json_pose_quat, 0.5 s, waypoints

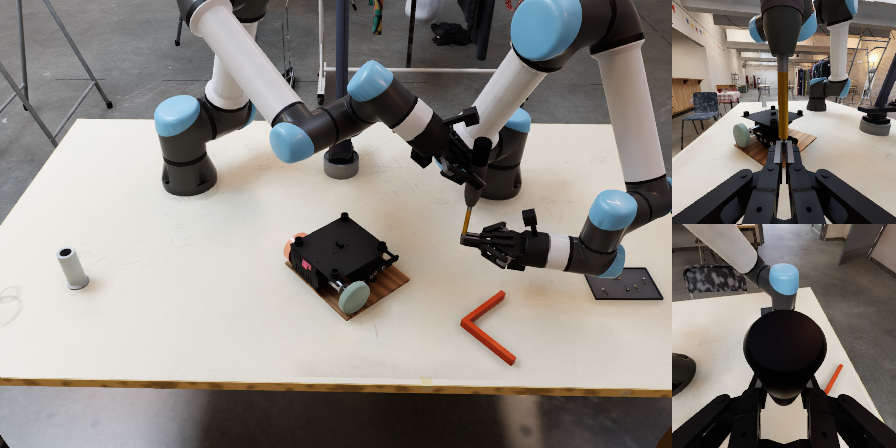R 433 262 296, 14 76 -63, 98 -18 0, 33. L 436 284 129, -17 -98 3, -99 17 0, 4. Camera 1334 13 937, -76 -2 -65, -2 100 0
{"right": {"position": [0.433, 0.262, 0.296], "rotation": [0.277, -0.693, -0.579, -0.329], "gripper": 0.033}, "left": {"position": [0.436, 0.284, 0.129], "rotation": [0.549, 0.448, -0.533, 0.462], "gripper": 0.004}}

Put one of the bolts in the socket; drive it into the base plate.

{"right": {"position": [0.434, 0.261, 0.294], "gripper": 0.023}, "left": {"gripper": 0.000}}
